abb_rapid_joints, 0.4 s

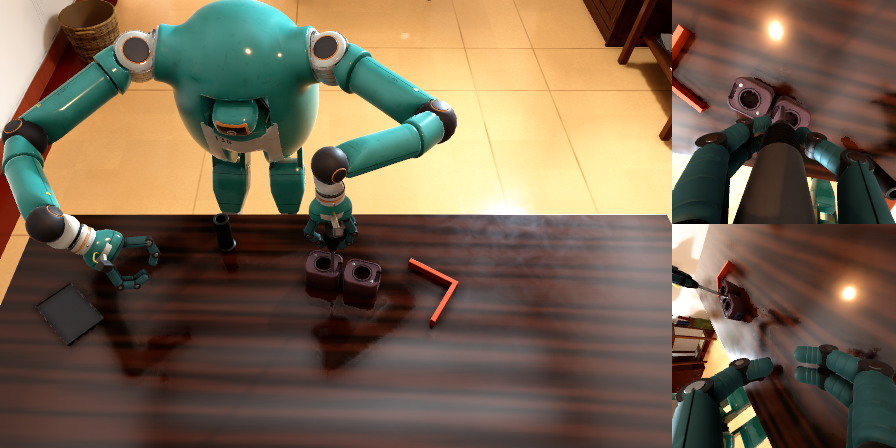R joints 74 63 -45 84 -64 72 -96, 551 -150 910, -4 70 -71, 57 -57 -59, 20, tips 0 -19 130, 12 18 131, -12 18 131. L joints 87 70 -51 106 -89 100 -24, 487 243 941, 1 1 -100, 18 -98 -1, 26, tips 0 20 145, 12 -21 147, -12 -24 147. Torso joints 426. Base. Camera 1255 255 1935, -64 0 -77, -1 100 1
T_ROB_R: MoveAbsJ [74.5,62.5,-45.4,84.1,-63.7,72.4,-95.8], vmax, fine, tool0;
T_ROB_R: g_MoveTo 20.1;
T_ROB_R: Set_thumb [0.0,-19.3,129.7];
T_ROB_R: Set_index [11.5,17.9,130.6];
T_ROB_R: Set_middle [-11.5,17.9,130.8];
T_ROB_L: MoveAbsJ [86.9,69.8,-51.1,106.4,-89.2,100.2,-23.9], vmax, fine, tool0;
T_ROB_L: g_MoveTo 26.1;
T_ROB_L: Set_thumb [0.0,20.5,145.2];
T_ROB_L: Set_index [11.5,-21.3,146.9];
T_ROB_L: Set_middle [-11.5,-24.1,146.7];
Set_torso [425.9];
Set_base [0.0,0.0,0.0];

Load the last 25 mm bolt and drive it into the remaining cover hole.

T_ROB_R: MoveAbsJ [74.6,62.5,-45.4,84.1,-63.7,72.5,-95.7], vmax, fine, tool0;
T_ROB_R: g_MoveTo 20.3;
T_ROB_R: Set_thumb [0.0,-19.5,130.1];
T_ROB_R: Set_index [11.5,17.7,130.3];
T_ROB_R: Set_middle [-11.5,17.7,130.4];
T_ROB_L: MoveAbsJ [86.4,69.7,-51.2,106.5,-89.5,99.8,-23.9], vmax, fine, tool0;
T_ROB_L: g_MoveTo 9.6;
T_ROB_L: Set_thumb [0.0,1.8,137.4];
T_ROB_L: Set_index [11.5,-3.6,140.7];
T_ROB_L: Set_middle [-11.5,-8.4,141.8];
Set_base [0.0,0.1,0.0];
